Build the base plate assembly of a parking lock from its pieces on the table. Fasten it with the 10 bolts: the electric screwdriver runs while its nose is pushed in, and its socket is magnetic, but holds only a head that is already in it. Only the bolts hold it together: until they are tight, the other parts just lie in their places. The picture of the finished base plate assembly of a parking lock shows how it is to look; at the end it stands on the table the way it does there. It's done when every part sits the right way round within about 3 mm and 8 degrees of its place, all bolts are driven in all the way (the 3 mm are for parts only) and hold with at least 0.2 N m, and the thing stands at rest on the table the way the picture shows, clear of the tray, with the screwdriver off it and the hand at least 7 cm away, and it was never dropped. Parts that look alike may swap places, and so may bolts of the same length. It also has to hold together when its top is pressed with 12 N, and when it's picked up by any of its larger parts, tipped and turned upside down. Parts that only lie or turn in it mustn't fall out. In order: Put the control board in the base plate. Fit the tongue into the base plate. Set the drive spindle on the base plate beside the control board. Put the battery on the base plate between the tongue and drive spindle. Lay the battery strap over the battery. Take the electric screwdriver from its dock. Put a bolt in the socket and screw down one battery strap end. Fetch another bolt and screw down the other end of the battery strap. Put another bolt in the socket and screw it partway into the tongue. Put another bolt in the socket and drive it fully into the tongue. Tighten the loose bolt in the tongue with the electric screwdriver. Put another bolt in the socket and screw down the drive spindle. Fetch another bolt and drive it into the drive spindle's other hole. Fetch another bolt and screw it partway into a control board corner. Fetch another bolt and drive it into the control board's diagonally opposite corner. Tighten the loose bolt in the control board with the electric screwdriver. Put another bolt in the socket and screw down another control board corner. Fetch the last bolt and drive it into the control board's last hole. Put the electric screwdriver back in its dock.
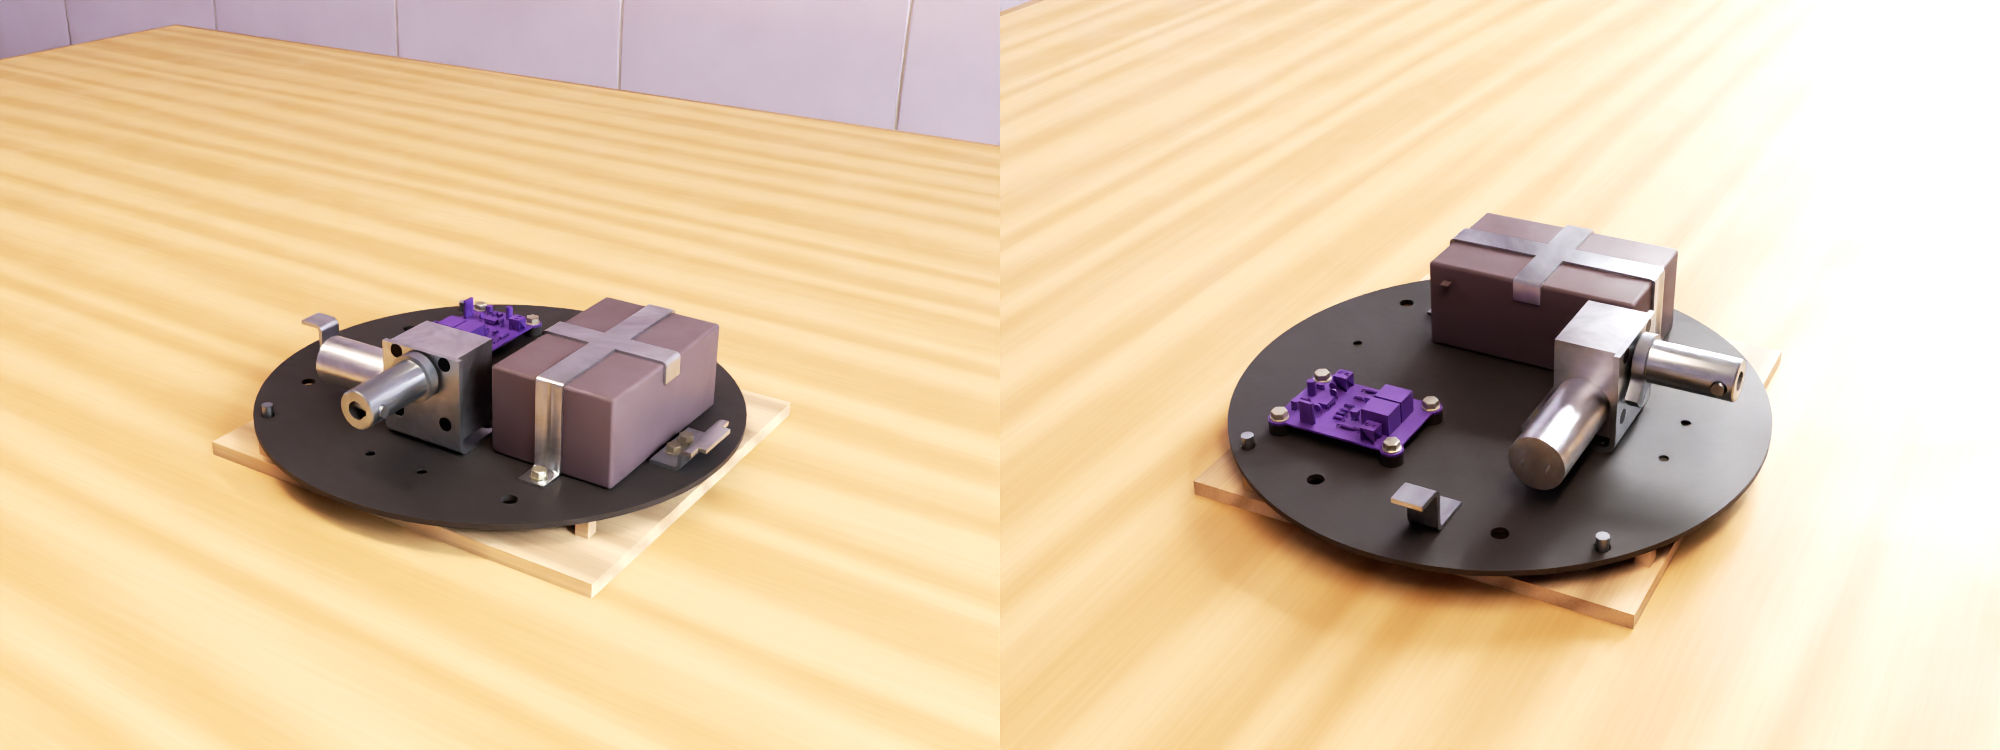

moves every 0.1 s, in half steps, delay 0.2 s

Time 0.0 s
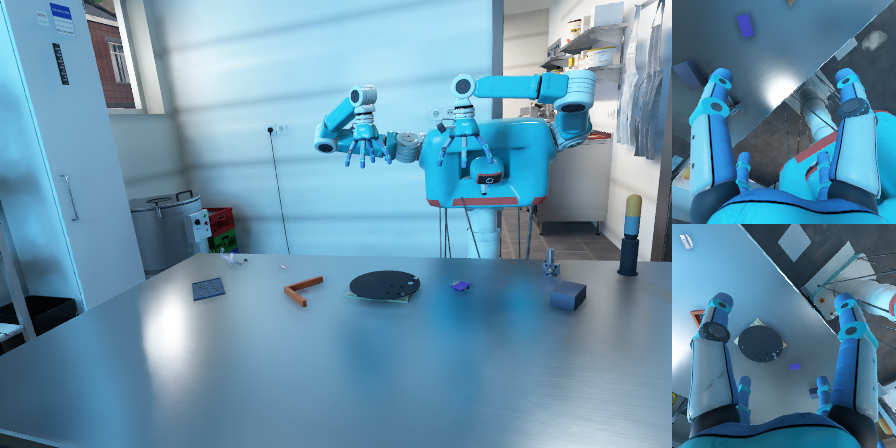C514 R525534578500600500595500468126t500427623i572500623m500572623r428500623e492512633 L596537543499600501405499532126t500573623i573500623m500427623r427500623e665494524

R501498501 L501498501
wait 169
L504496501
L517496500
L533494499
L552494496
L562496495
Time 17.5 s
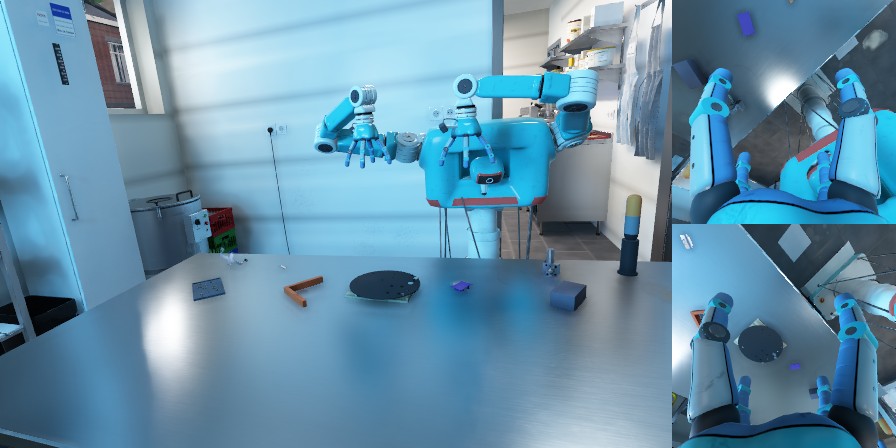C514 R525534578500600500595500468126t500427623i572500623m500572623r428500623e492512633 L599537543499600501405499532126t500573623i573500623m500427623r427500623e668494523

L554496498
L537496500
L518496502
hold
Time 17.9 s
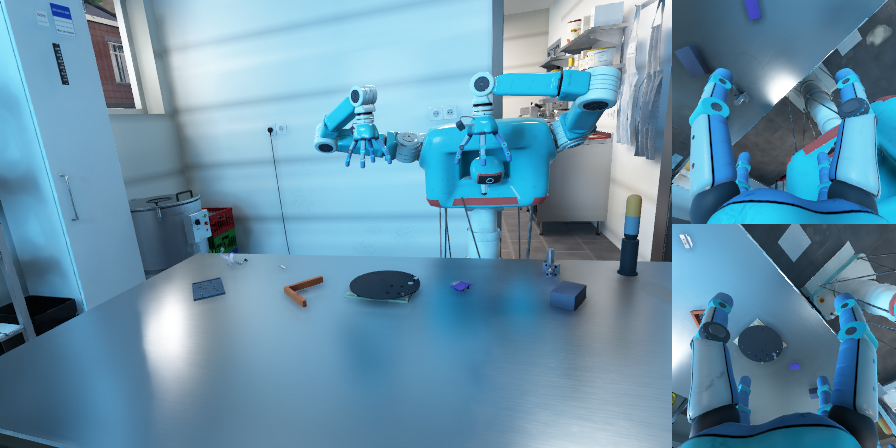C514 R525534578500600500595500468126t500427623i572500623m500572623r428500623e492512633 L611537542499600501405499532126t500573623i573500623m500427623r427500623e678494519

hold
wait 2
B500500501
R501496499 L503498500 B498500507
R506496486500496500500 L511498497500496500500 B494500520
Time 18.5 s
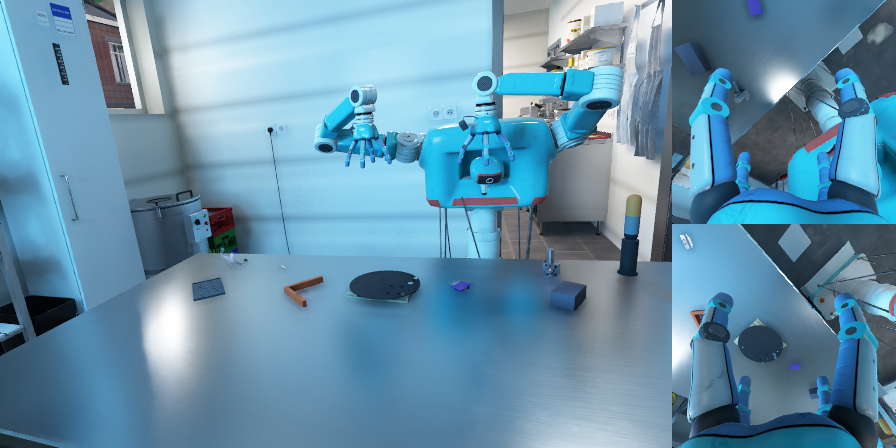C514 R525534578500600500595500468126t500427623i572500623m500572623r428500623e492512633 L611537542499600501405499532126t500573623i573500623m500427623r427500623e678494519

R514496472500492500500 L524496496500492500500 B489500536
R523496463500490500500e502504445 L534496495500490500500 B485501548
R527496459499488501500e508496448 L537498495500488500500 B482502559
R529498461499488501500 L537498495500488500500 B480503570
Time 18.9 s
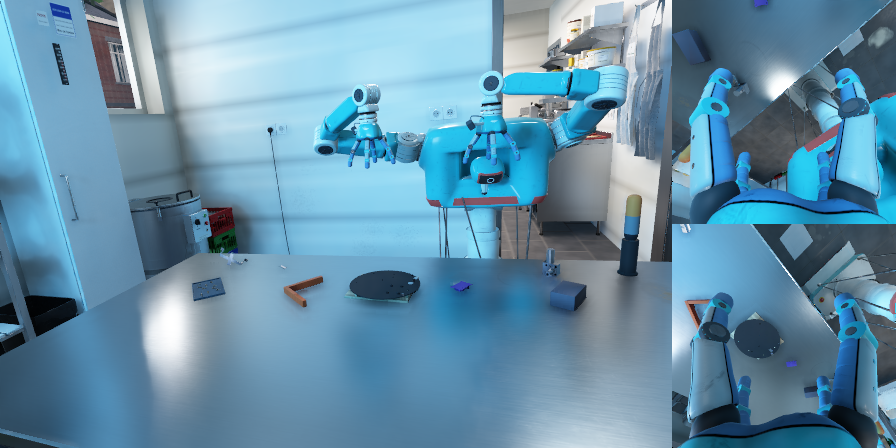C514 R530534569500600501598500478126t500427623i572500623m500572623r428500623e492514616 L620537543499600501402499522126t500573623i573500623m500427623r427500623e691494526

R530498465500490500500e516500451 L537498498500490500500 B479504580
R531496469500492500500 L534494498500490500500 B478505588
R530496476500492500500 L531496500500492500500 B478507591
R523496486499494499500 L523496503 B479509592
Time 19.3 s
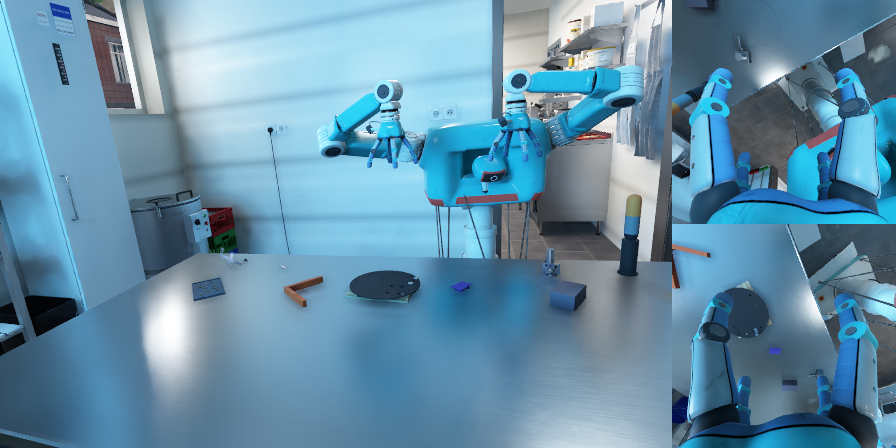C514 R548534553500600501600500503126t500427623i572500623m500572623r428500623e500514591 L641537550499600501400499497126t500573623i573500623m500427623r427500623e715495546

R514498494 L514498503500498500500 B482510588
R503498503 L503498503500500500500 B485512580
R491498511500504500500 L493498499500504500500 B489514568
R476498521500508500500 L480496494499508499500 B494516554
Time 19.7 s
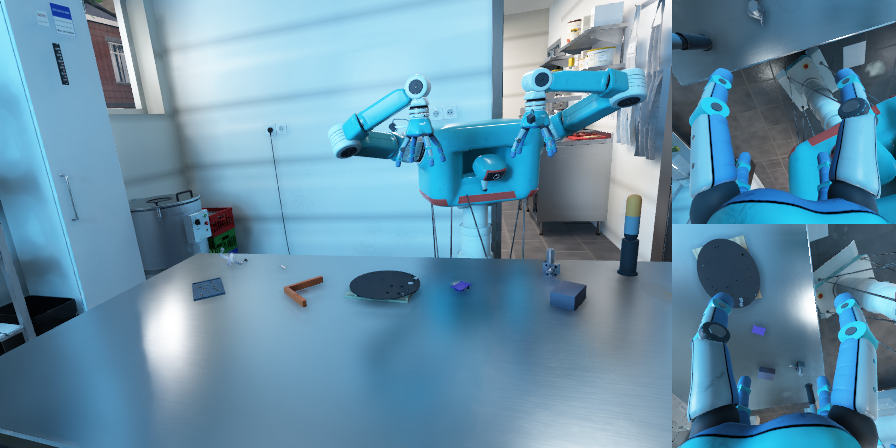C514 R568534545500600500597500526126t500427623i572500623m500572623r428500623e510514572 L660537563498600501403499475126t500573623i573500623m500427623r427500623e731495570

R467498527500512500500 L472496491500510500500 B499517536
R456498532500514500500e463500545 L466498488500514500500
R453498535500514500500 L463498488500516500500
R459496535500514500500e467496546 L466496494500512500500
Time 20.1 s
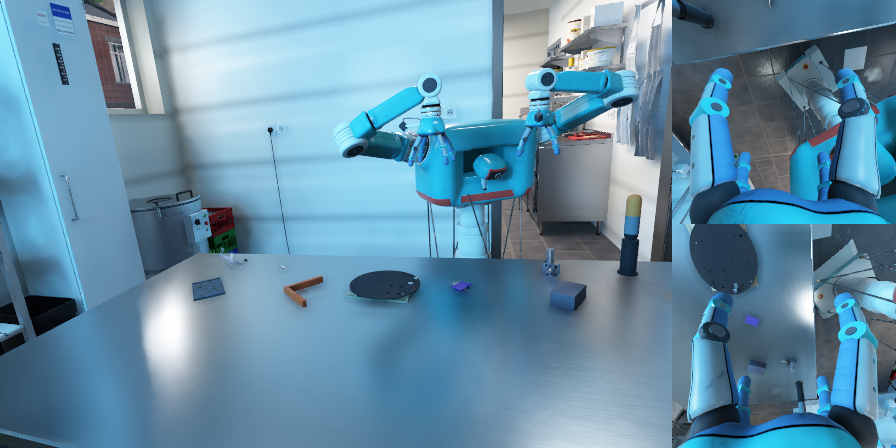C514 R571534545500600500596500528126t500427623i572500623m500572623r428500623e510513569 L662537565498600500404499472126t500573623i573500623m500427623r427500623e731495579

R473496529500510500500 L477496500499508499500
R487498513 L490498498
R494498503 L494498497500502500500
R497496503e500506497
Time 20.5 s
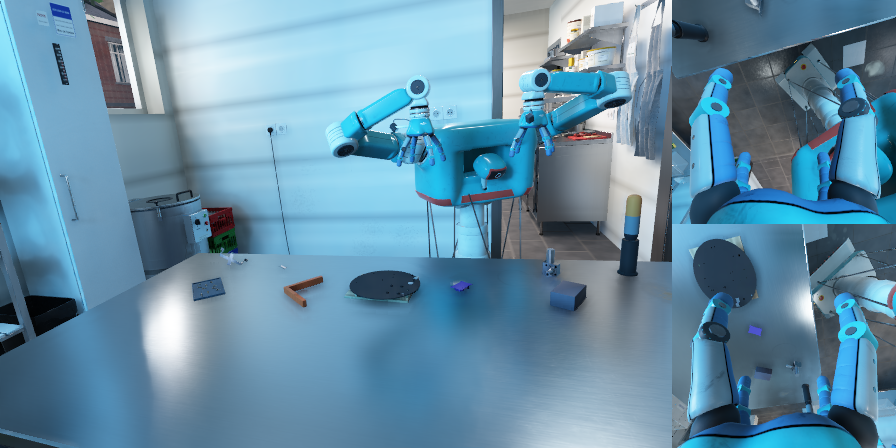C514 R563534551500600500598500520126t500427623i572500623m500572623r428500623e504512577 L656537564499600500402499479126t500573623i573500623m500427623r427500623e726495577

hold
hold
B500500500
hold
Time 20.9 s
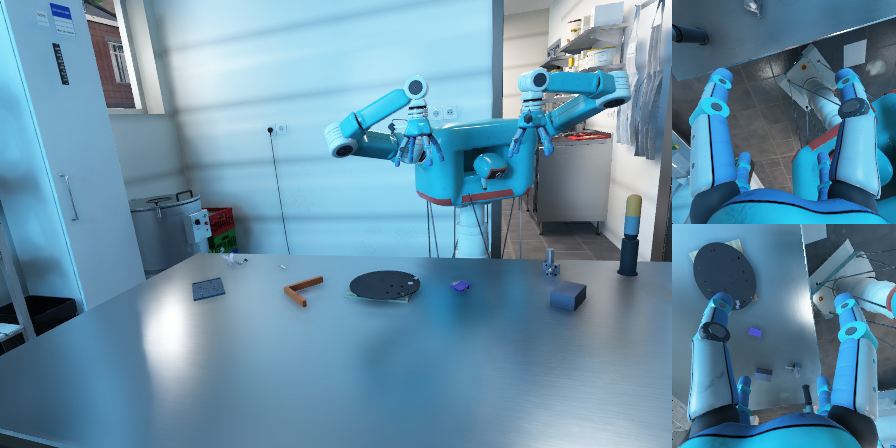C514 R563534551500600500598500520126t500427623i572500623m500572623r428500623e504513577 L656537563499600500402499480126t500573623i573500623m500427623r427500623e725495577

hold
hold
R500498500 L499498499
hold
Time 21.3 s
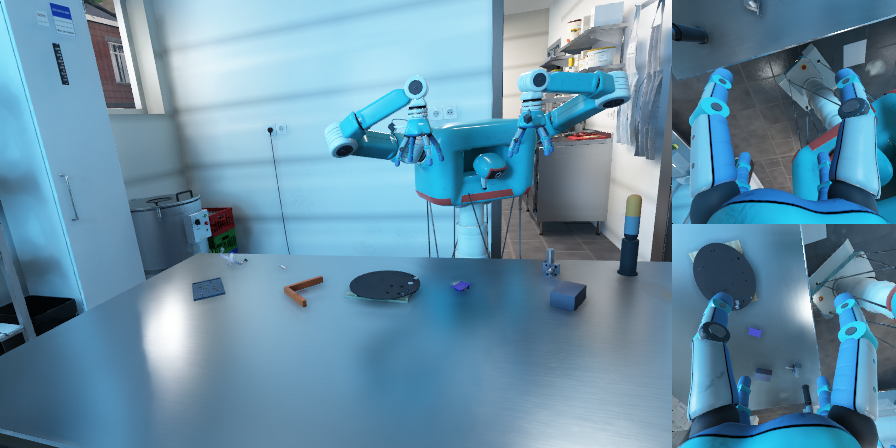C514 R563534551500600500598500521126t500427623i572500623m500572623r428500623e504513577 L656537564499600500402499480126t500573623i573500623m500427623r427500623e725495577

R499496504
hold
hold
hold
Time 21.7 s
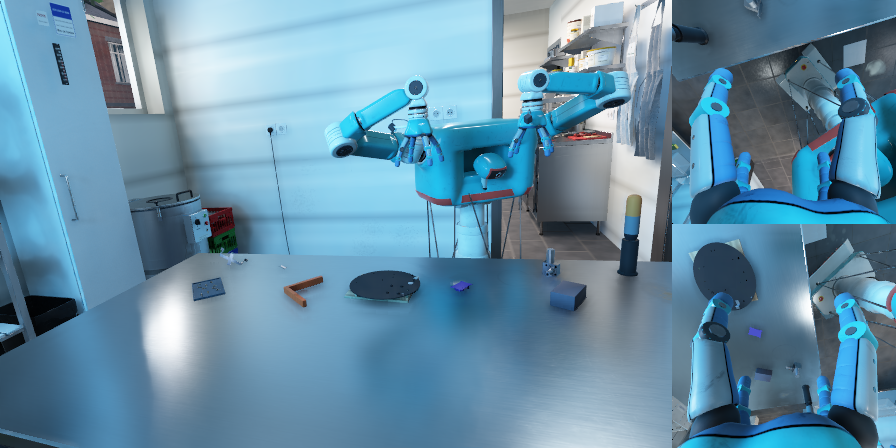C514 R563534551500600500598500521126t500427623i572500623m500572623r428500623e504513577 L656537563499600500402499480126t500573623i573500623m500427623r427500623e725495577

hold
hold
hold
hold
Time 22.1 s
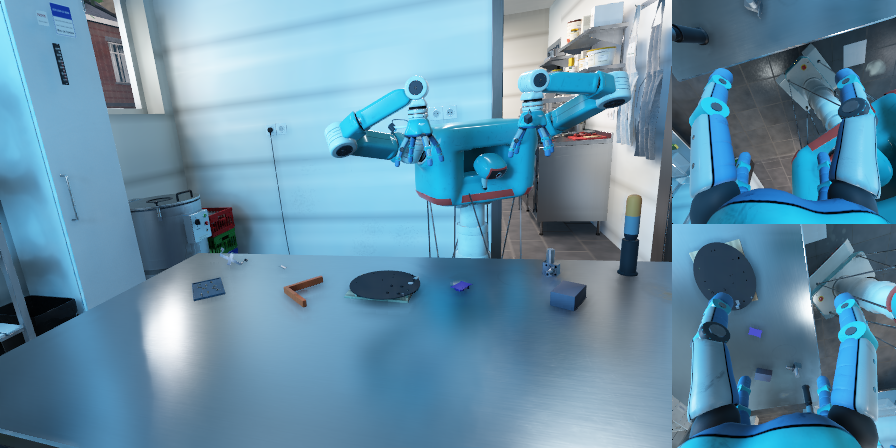C514 R563534551500600500598500521126t500427623i572500623m500572623r428500623e504513577 L656537563499600500402499480126t500573623i573500623m500427623r427500623e725495577

hold
hold
hold
hold
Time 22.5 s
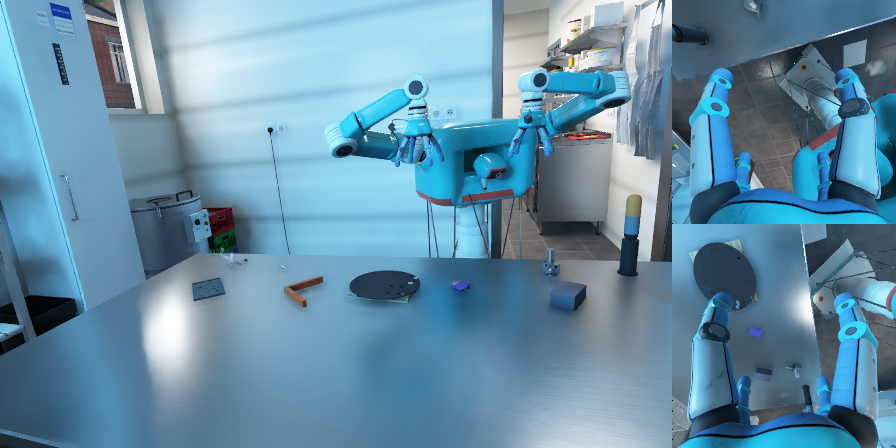C514 R563534551500600500598500520126t500427623i572500623m500572623r428500623e504513577 L656537563499600500402499480126t500573623i573500623m500427623r427500623e725495577

hold
hold
hold
hold
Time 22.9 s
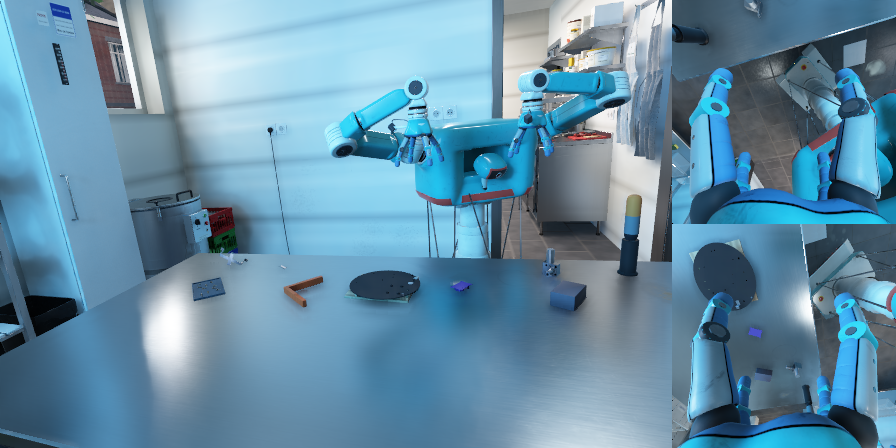C514 R563534551500600500598500520126t500427623i572500623m500572623r428500623e504513577 L656537563499600500402499480126t500573623i573500623m500427623r427500623e725495577

hold
hold
hold
hold
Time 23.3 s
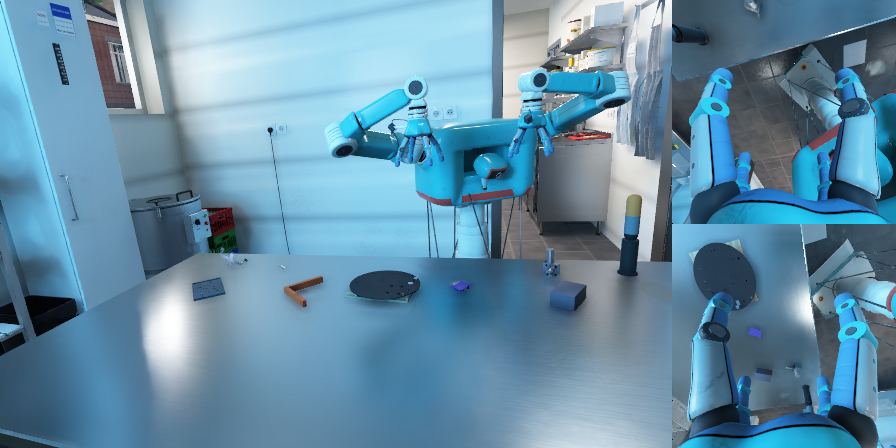C514 R563534551500600500598500520126t500427623i572500623m500572623r428500623e504513577 L656537563499600500402499480126t500573623i573500623m500427623r427500623e725495577

hold
hold
hold
hold
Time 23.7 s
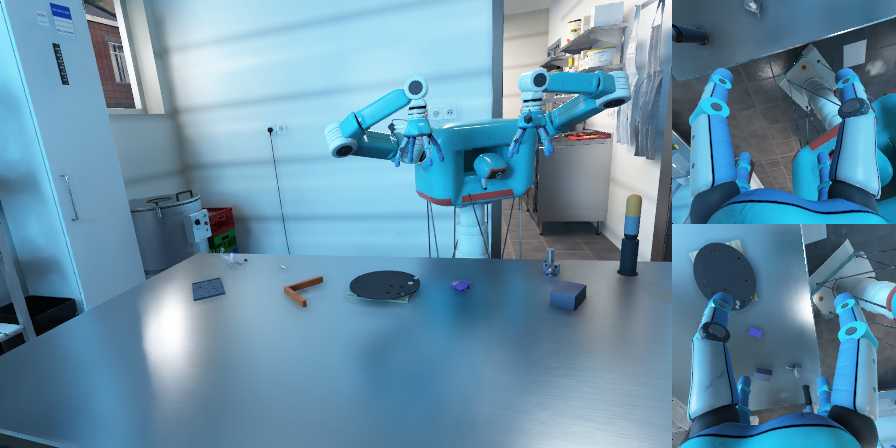C514 R563534551500600500598500520126t500427623i572500623m500572623r428500623e504513577 L656537563499600500402499480126t500573623i573500623m500427623r427500623e725495577

hold
Ri504500498r496500498
Ri511500494r489500494
Ri517500490r483500490
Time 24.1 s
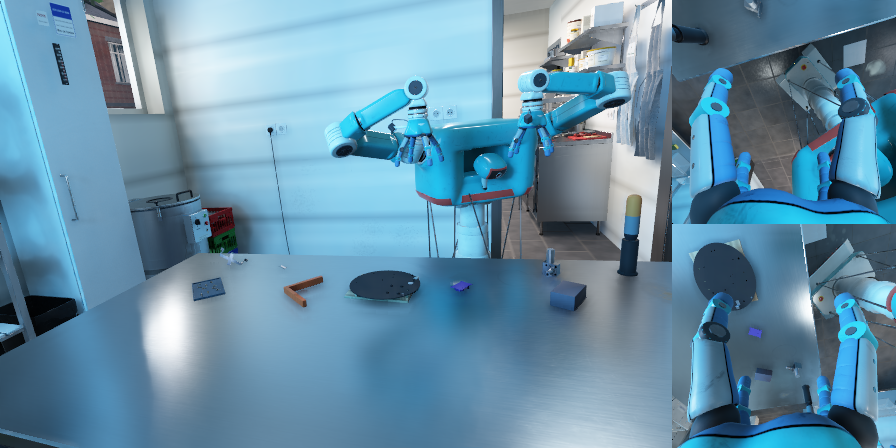C514 R563534551500600500598500520126t500427623i572500623m500572623r428500623e504513577 L656537563499600500402499480126t500573623i573500623m500427623r427500623e725495577

Ri516500491r484500491
Ri512500492r488500492
Ri508500494r492500494
Ri505500496r495500496
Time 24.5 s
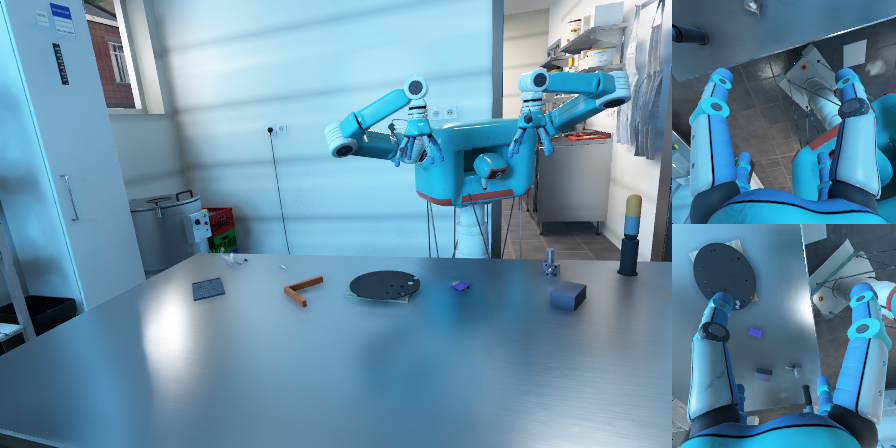C514 R563534551500600500598500520126t500427623i591500613m500572623r409500613e504513577 L656537563499600500402499480126t500573623i573500623m500427623r427500623e725495577

Ri506500495r494500495
Ri503500497r497500497
Ri502500498r498500498
hold
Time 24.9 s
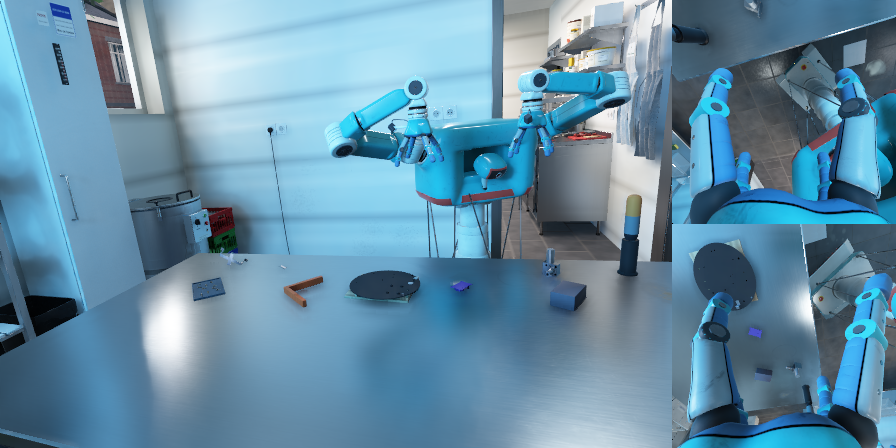C514 R563534551500600500598500520126t500427623i595500609m500572623r405500609e504513577 L656537563499600500402499480126t500573623i573500623m500427623r427500623e725495577

Ri501500499
hold
hold
hold
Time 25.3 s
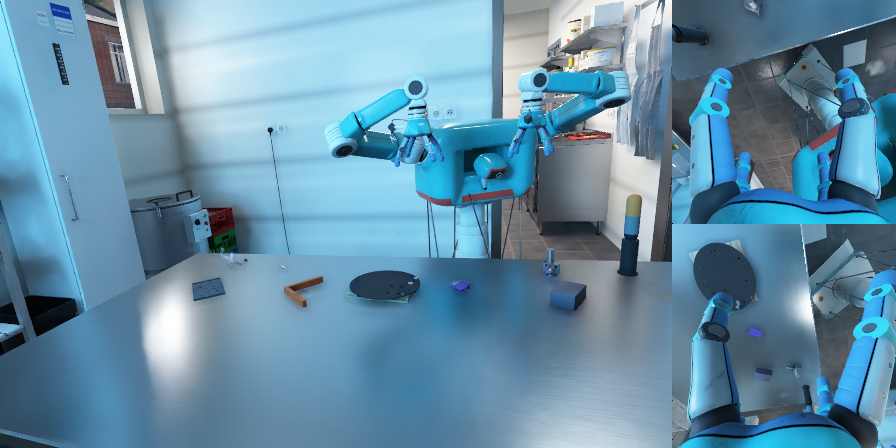C514 R563534551500600500598500520126t500427623i596500609m500572623r404500609e504513577 L656537563499600500402499480126t500573623i573500623m500427623r427500623e725495577

hold
hold
hold
hold
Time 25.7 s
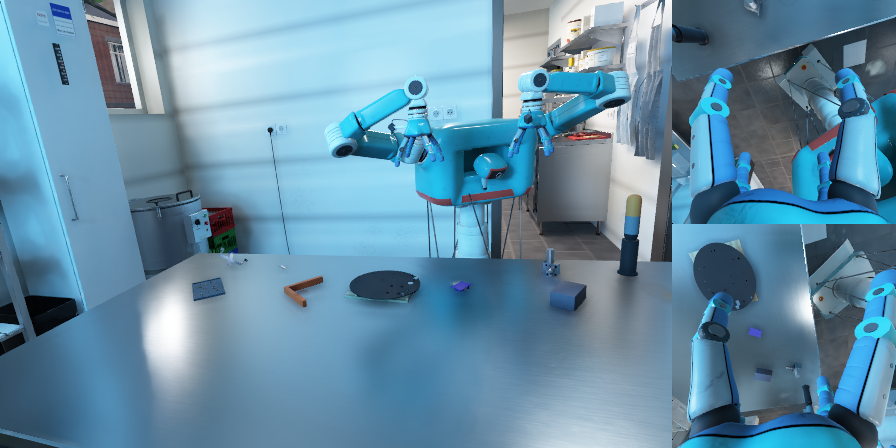C514 R563534551500600500598500520126t500427623i596500608m500572623r404500609e504513577 L656537563499600500402499480126t500573623i573500623m500427623r427500623e725495577

hold
hold
hold
R500502497500496500500t500502501m500498501
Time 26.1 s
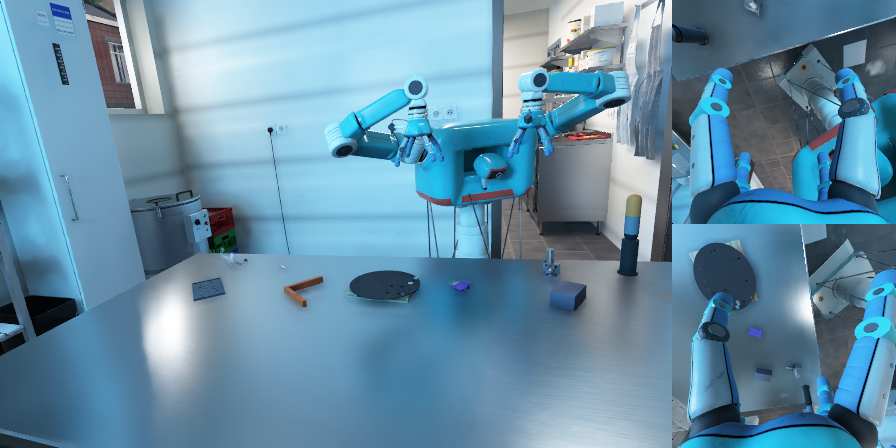C514 R563534551500600500598500520126t500427623i596500608m500572623r404500609e504513577 L656537563499600500402499480126t500573623i573500623m500427623r427500623e725495577

R503512489501486499500t500507502i498500502m500490503r501500501e501500499
R507524479503474500500t500516504i496500504m500476505r505500504e503498497
R510538468503460500500t500529504i495500504m500456503e506502492
R512548461504448499500t500529501i495500504m500457498r505500504e507508485
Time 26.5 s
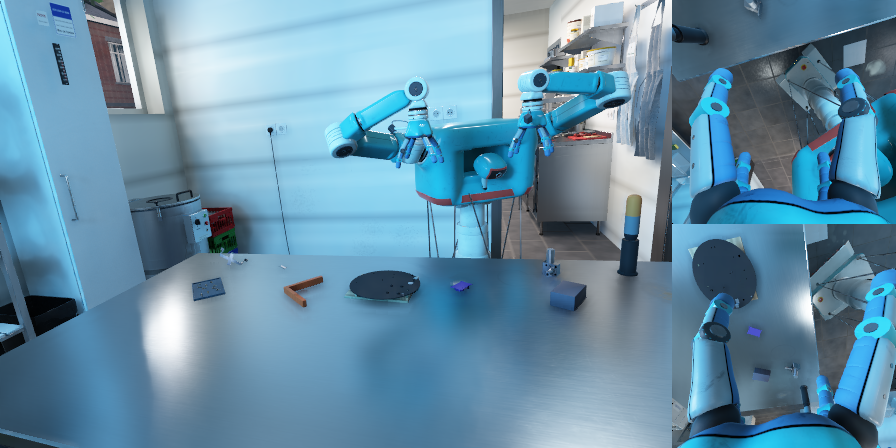C514 R563536549500600501596499528122t500432625i596500609m500567625r405500609e504513576 L656537563499600500402499480126t500573623i573500623m500427623r427500623e725495577

R513554456506444497500t500532496i495500504m500454488r505500504e510512479
R515558455504442496500t500485496i503500497m500514495r495500496e514518475
R516558453503440497500t500484496i506500495m500530498e519522470
R517558452504440499500t500489497m500528501
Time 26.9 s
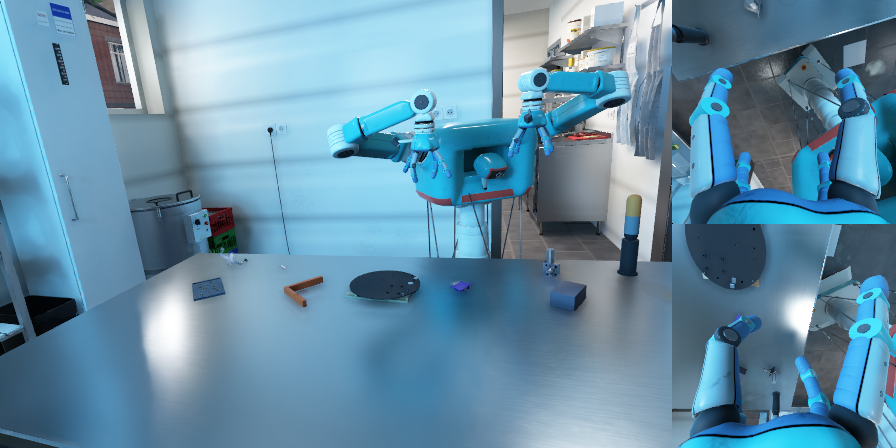C514 R566548540500600505579496562037t500467626i590500614m500517623r410500614e507516572 L656537563499600500402499480126t500573623i573500623m500427623r427500623e725495577

R516556451504440499500t500498498m500517499
R516556451504442499500t500504499m500502499
R517558452503442497500t500502500
R519558454503440497500t500505500m500495500
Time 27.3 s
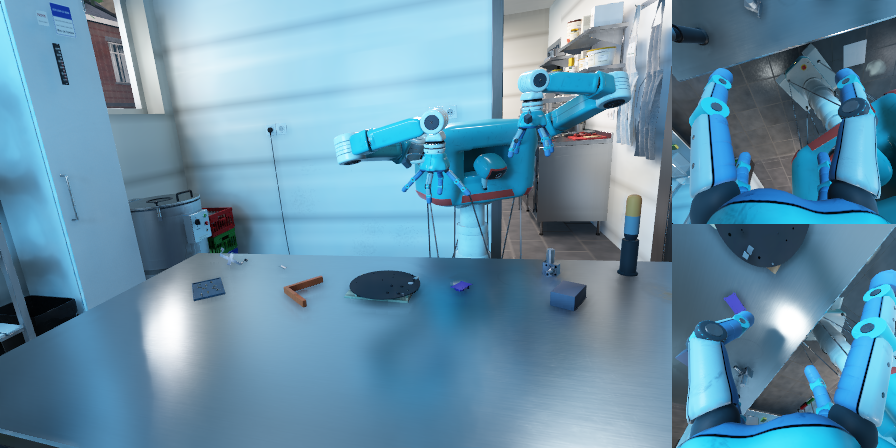C514 R571563527498599510538492592085t500451623i596500609m500549623r404500609e513524563 L656537563499600500402499480126t500573623i573500623m500427623r427500623e725495577

R519558454504440499500t500505500m500495500
R519558454504440499500t500505500m500495500
R517556452503442497500t500505500m500495500
R516556453503442497500t500510500m500489500
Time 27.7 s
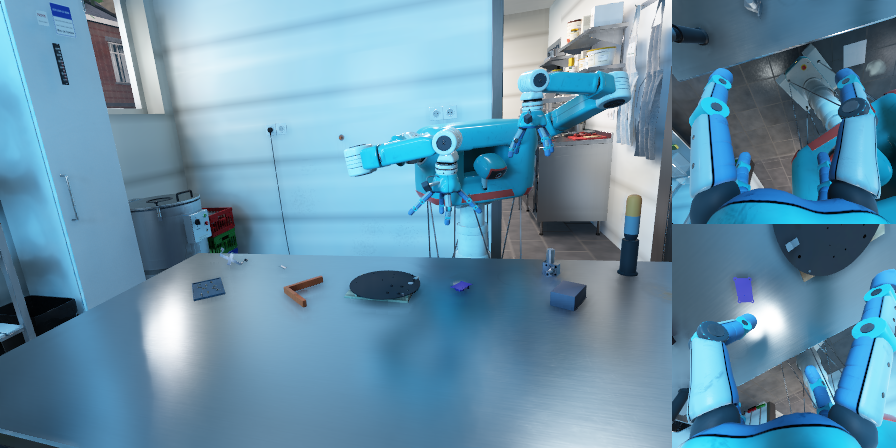C514 R575575518495599512499488599075t500456623i596500609m500544623r404500609e522533556 L656537563499600500402499480126t500573623i573500623m500427623r427500623e725495577

R515556455503440497500t500507499i499500501m500490499r501500501 L500496503
R515556458504444499500t500516496i497500503m500476494r503500503
R513556465504456499500t500527489i495500504m500462482r505500504
R512558475501468499500t500528488i494500505m500464481r506500505
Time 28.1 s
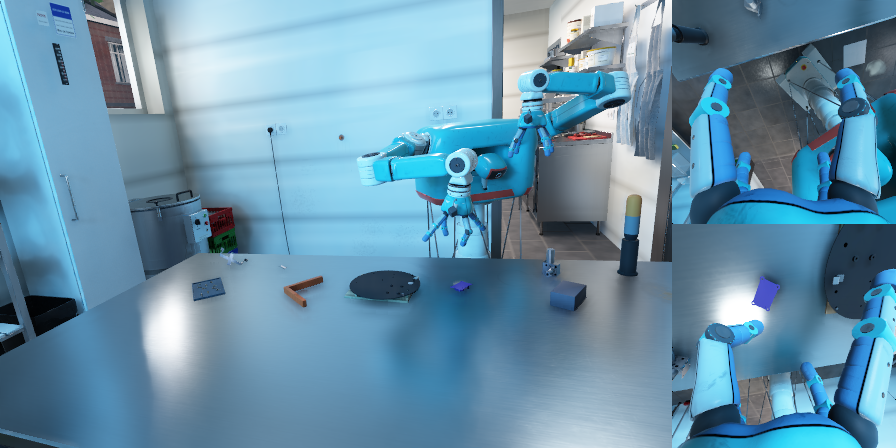C514 R579589508492599513456484589056t500465623i596500609m500534623r404500609e531539551 L656537563499600500402499480126t500573623i573500623m500427623r427500623e725495577

R506560486499482499500t500520492i495500504m500476487r505500504
R500558497t500484509i504500496m500524513r495500496
R499558501500498500500
R499554501i506500495
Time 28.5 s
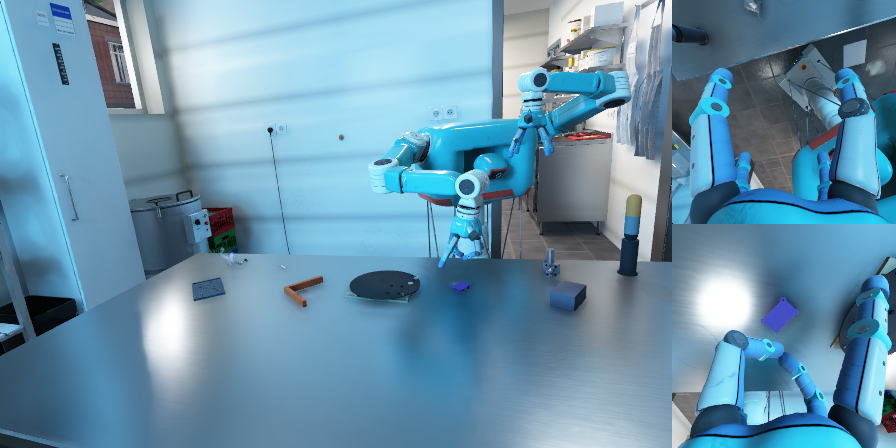C514 R581603503490599513439483578000t500491613i590500614m500501608r410500614e536545549 L656537563499600500402499480126t500573623i573500623m500427623r427500623e725495577

R499540501t500493501
R499522501
R500508503m500502500
Rt500499500
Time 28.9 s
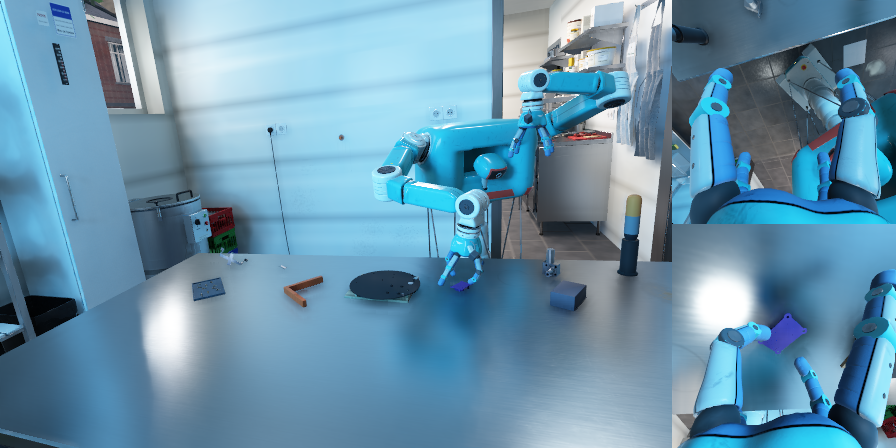C514 R580613503490599513439483577044t500471623i597500608m500529623r404500609e538549550 L656537563499600500402499480126t500573623i573500623m500427623r427500623e725495577

hold
R499496501
hold
hold
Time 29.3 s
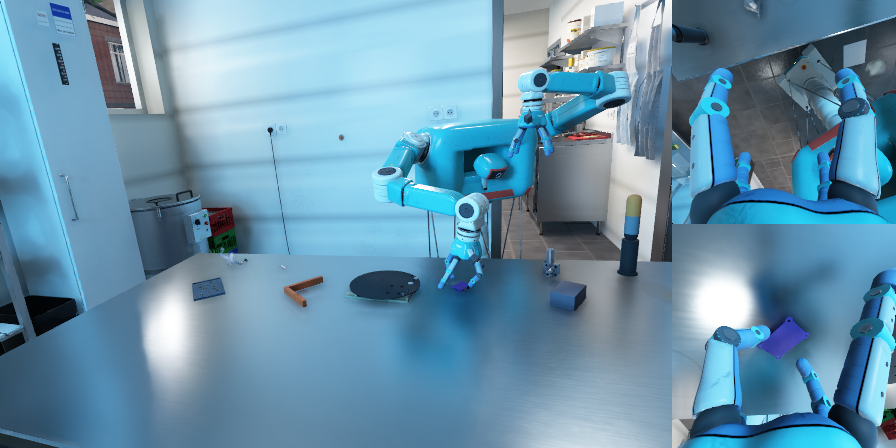C514 R580614503490599513439483577046t500470623i597500608m500530623r404500609e538550550 L656537563499600500402499480126t500573623i573500623m500427623r427500623e725495577

hold
hold
hold
hold
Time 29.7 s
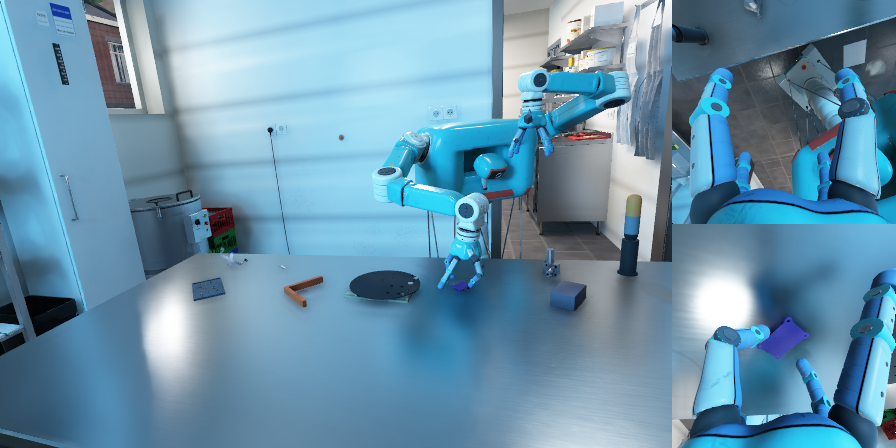C514 R580614503490599513439483577046t500470623i597500608m500530623r404500609e538550550 L656537563499600500402499480126t500573623i573500623m500427623r427500623e725495577

hold
hold
hold
hold
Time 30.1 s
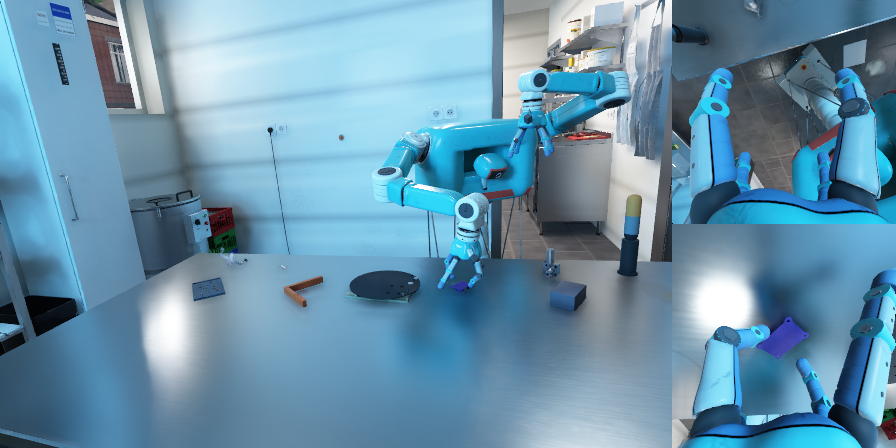C514 R580614503490599513439483577046t500470623i597500608m500530623r404500609e538550550 L656537563499600500402499480126t500573623i573500623m500427623r427500623e725495577

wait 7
R499500501
R499508501
R499512501
R499512501t500501500m500499500
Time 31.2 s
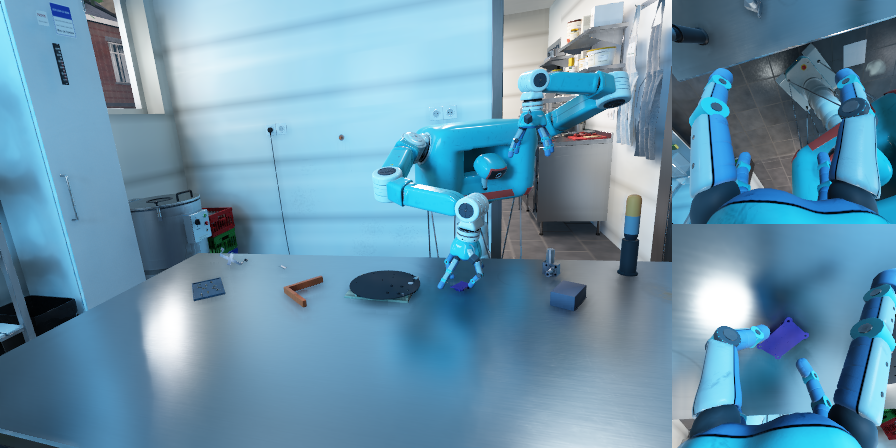C514 R580615503490599513439483577046t500470623i597500608m500530623r404500609e538550550 L656537563499600500402499480126t500573623i573500623m500427623r427500623e725495577

R500508503t500503499i499500501m500494498r501500500
R500504503t500501500i499500500m500499500r500500499
hold
R499500501t500499501i501500499r497500497
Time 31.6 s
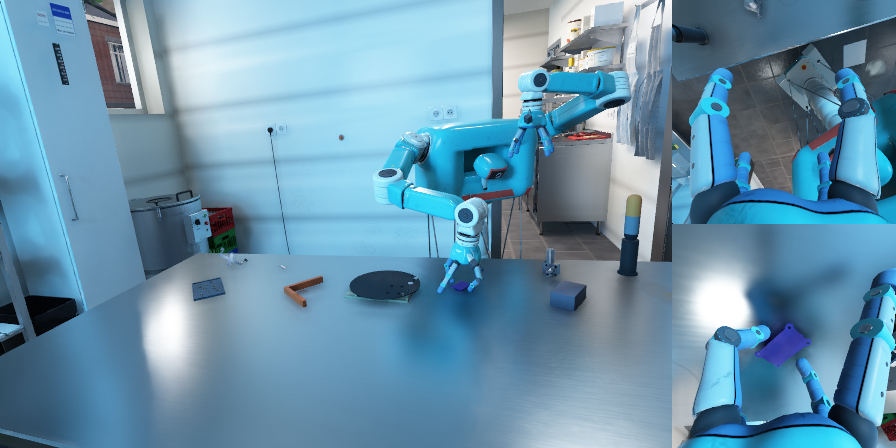C514 R580618503490599513439484578041t500472622i596500609m500527622r406500610e538551550 L656537563499600500402499480126t500573623i573500623m500427623r427500623e725495577

Rt500503501i502500498m500496500r497500497
R500500503500500500500t500503501m500495500
Rt500504500m500495500
Rt500505500m500495500
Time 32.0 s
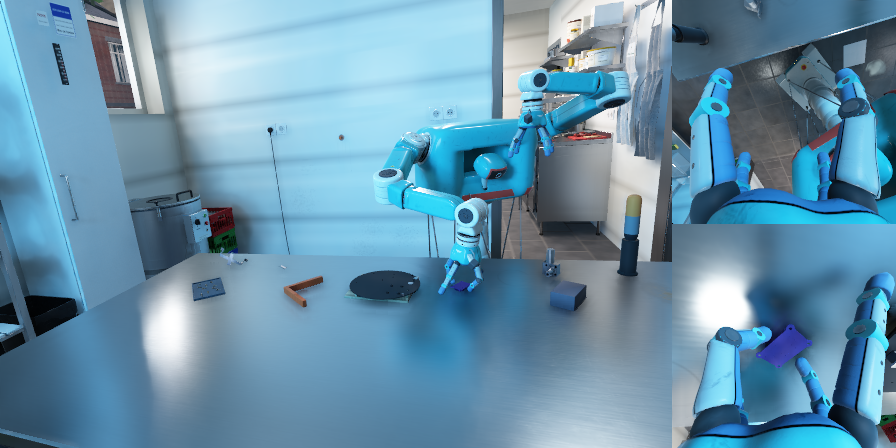C514 R580618502490599512439484578038t500474623i594500611m500526623r407500611e538551550 L656537563499600500402499480126t500573623i573500623m500427623r427500623e725495577

Rt500505500m500495500
Rt500505500m500495500
R497500503t500505500m500495500
Rt500505500m500494500
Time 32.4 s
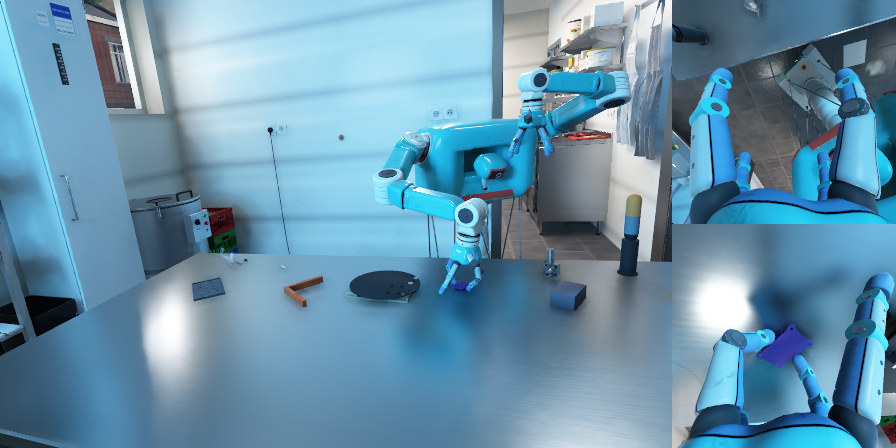C514 R580618503490599513439484578028t500479623i594500611m500521623r407500611e538551550 L656537563499600500402499480126t500573623i573500623m500427623r427500623e725495577

Rt500504500m500494500
Rt500504500m500494499
R499496501t500504500m500499499
R499494501t500504500
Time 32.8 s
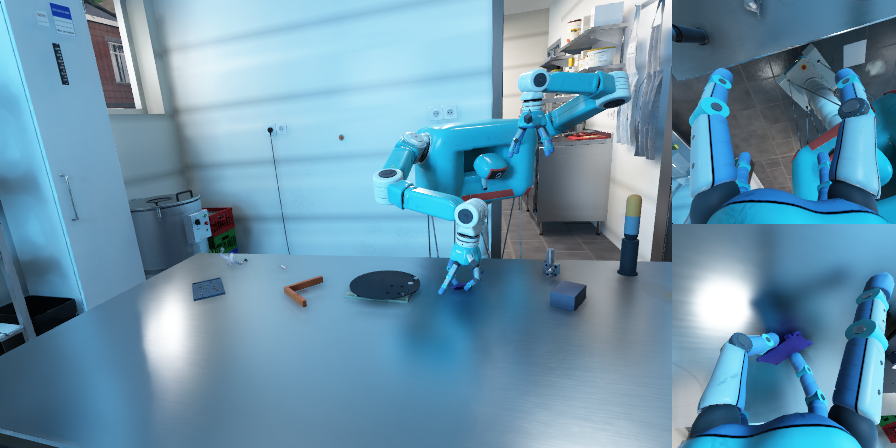C514 R580618503490599513439484578018t500485623i594500611m500516624r407500611e538551550 L656537563499600500402499480126t500573623i573500623m500427623r427500623e725495577

R501490501t500505500
R500490503t500505500
R499490501t500505500
R499492501t500505500
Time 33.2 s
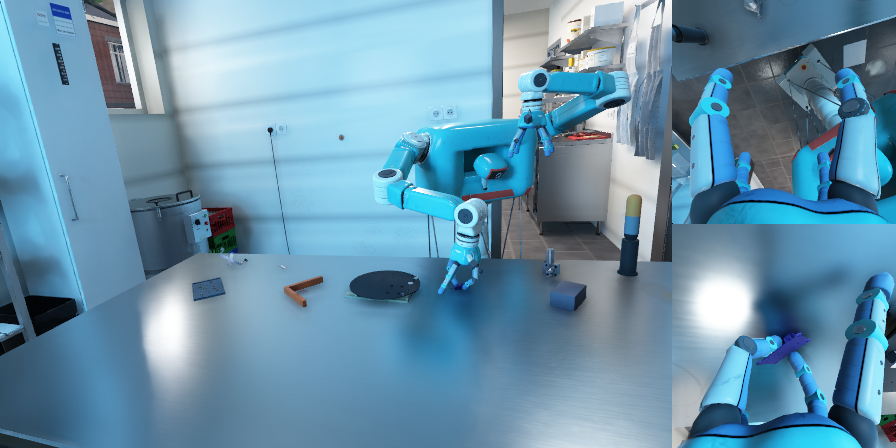C514 R580617503490599513439484577012t500490623i594500611m500516623r407500611e538551550 L656537563499600500402499480126t500573623i573500623m500427623r427500623e725495577

R500490500t500505500
R500490500t500501500m500499500
R499490501t500503497i502500498m500493497r498500498
R500490503t500506496i499500501m500487495r501500500
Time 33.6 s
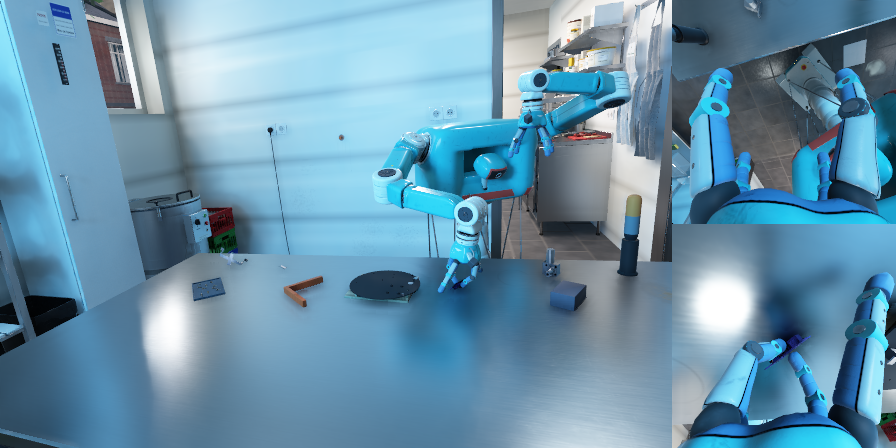C514 R580616503490599513439484577007t500495623i594500611m500516623r407500611e538551550 L656537563499600500402499480126t500573623i573500623m500427623r427500623e725495577

R501490501t500508495i496500503m500487494r503500503
R500490500i495500504r504500503
R499490501i495500504m500493496r504500503
Ri494500504m500494497
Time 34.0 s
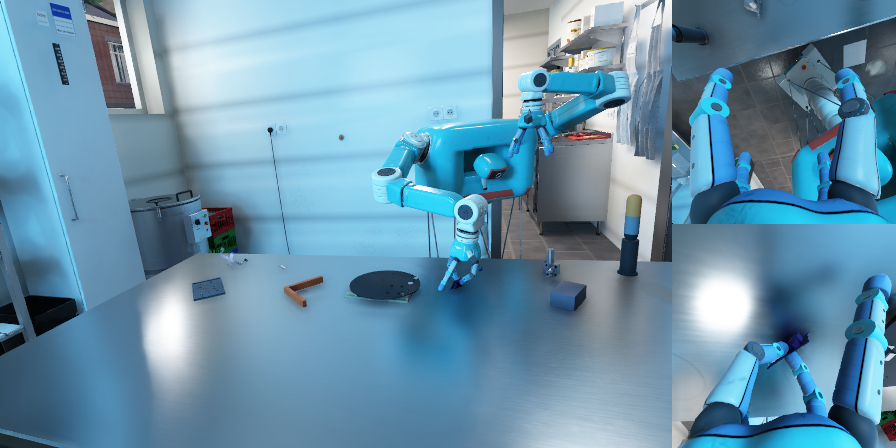C514 R580615503490599513439484577000t500498621i591500613m500509620r410500614e537550550 L656537563499600500402499480126t500573623i573500623m500427623r427500623e725495577

Ri496500503r504500503
Rr502500501
Ri497500501
Ri499500500
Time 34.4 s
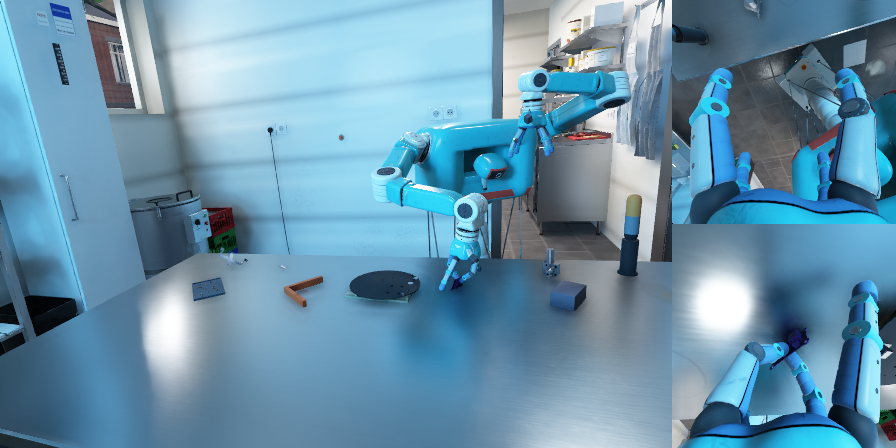C514 R580614503490599513439484578000t500498621i586500617m500509621r415500617e537550550 L656537563499600500402499480126t500573623i573500623m500427623r427500623e725495577

Ri499500500r499500499
Ri496500502
Ri494500503
hold
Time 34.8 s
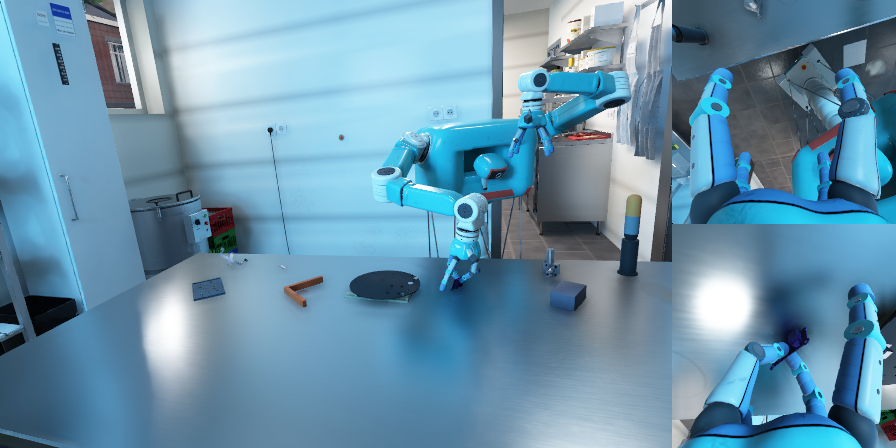C514 R580614503490599513439484577000t500498621i583500618m500509621r419500620e537550550 L656537563499600500402499480126t500573623i573500623m500427623r427500623e725495577

Ri495500502
hold
hold
hold
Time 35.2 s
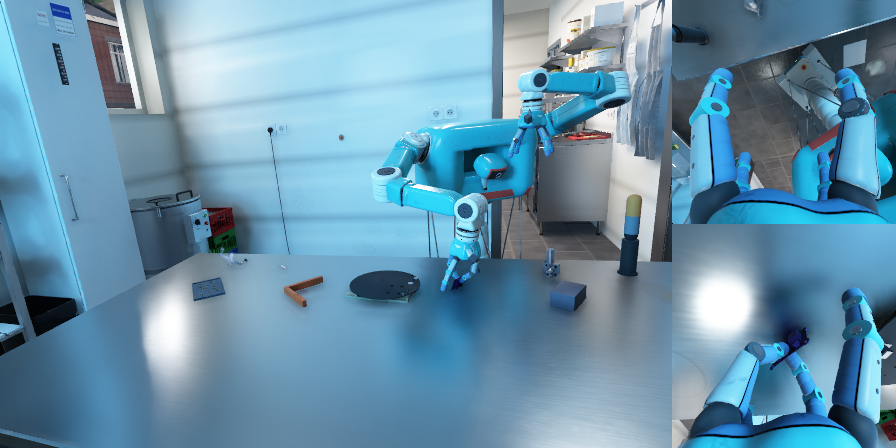C514 R580614503490599513439484577000t500498621i577500621m500509621r420500620e537550550 L656537563499600500402499480126t500573623i573500623m500427623r427500623e725495577

hold
hold
hold
hold
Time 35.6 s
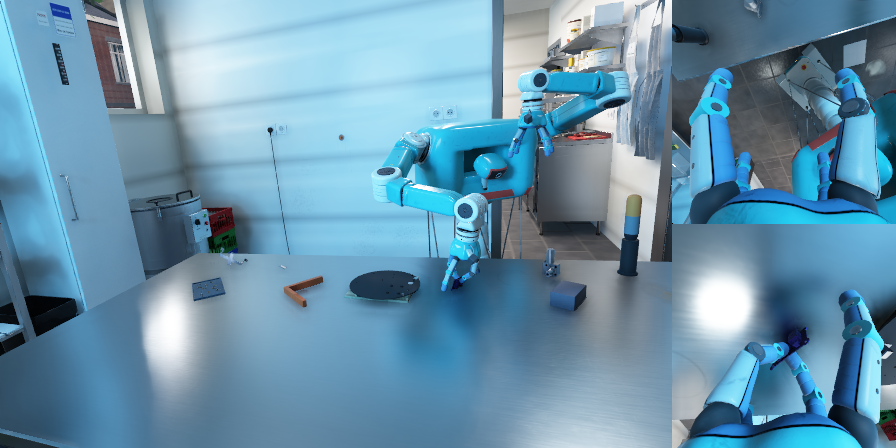C514 R580615503490599513439484577000t500498621i576500621m500509621r420500620e537550550 L656537563499600500402499480126t500573623i573500623m500427623r427500623e725495577

hold
hold
Rt500506496
hold
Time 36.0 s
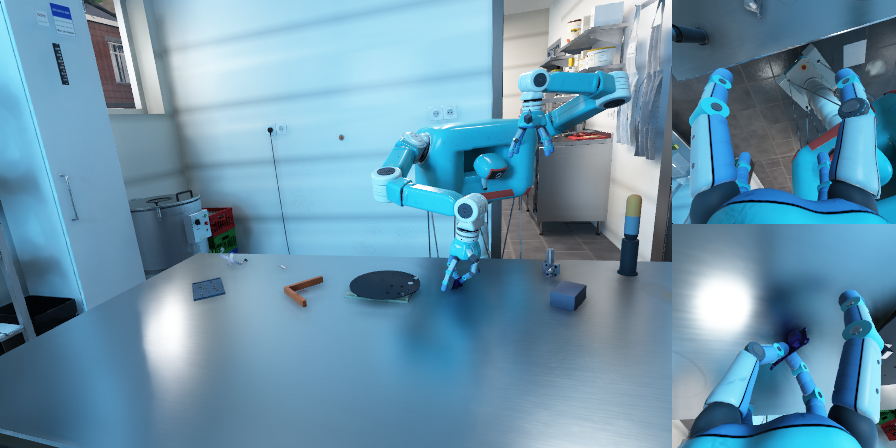C514 R580615503490599513439484577000t500498621i576500621m500509621r420500620e537550550 L656537563499600500402499480126t500573623i573500623m500427623r427500623e725495577

hold
hold
hold
hold
